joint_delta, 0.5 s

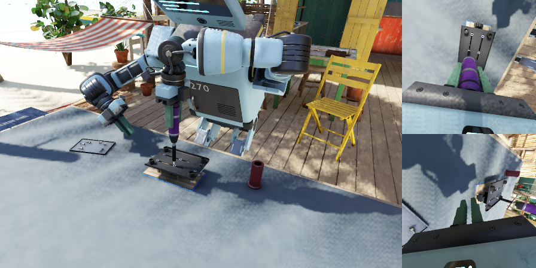R joints 63 54 -33 116 100 -75 26, 439 -176 86, -3 73 -68, -28 65 71, 11. L joints 143 22 -99 96 110 -87 -19, 499 68 219, 0 -1 -100, -100 0 0, 33. Torso joints 346. Base. Camera 1107 476 566, -78 -40 -47, -47 88 4

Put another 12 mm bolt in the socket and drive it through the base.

R542502483500441414113500 L501500501500501499500467 B500500500
